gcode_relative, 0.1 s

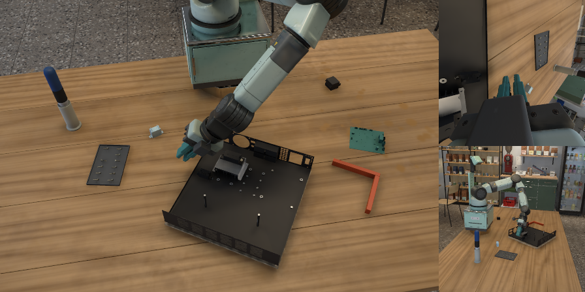R 382 -178 80, -18 -59 -78, -17 -77 62, 11. Camera 1050 -164 892, -64 8 -76, 15 99 -2

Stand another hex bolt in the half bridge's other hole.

G91 G1 X-3.9 Y-17.9 Z-0.5 A-2.0 B-5.4 C-5.1 S11.1
